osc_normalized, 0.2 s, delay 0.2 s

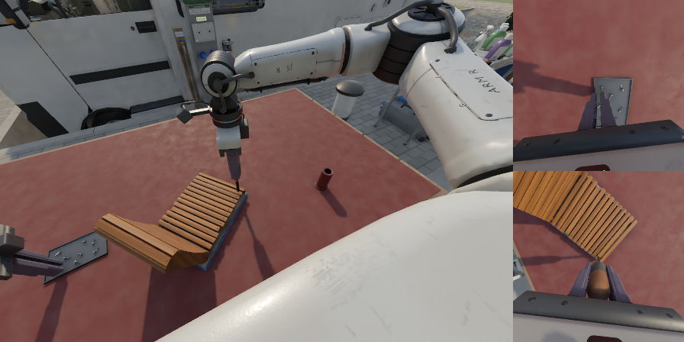R 464 -115 162, 0 0 -100, 95 -30 0, 34. L 453 409 34, 1 -5 -100, 97 26 0, 8. Base. Head -25 50. Camera 140 -33 546, 58 -27 -77, -42 -91 0

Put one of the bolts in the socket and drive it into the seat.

[-0.001, -0.001, -0.003, 0.000, 0.000, 0.000, 1.00, 0.000, 0.000, 0.000, 0.000, 0.000, 0.000, 0.86, 0.000, 0.000, 0.000, 0.000, 0.000]
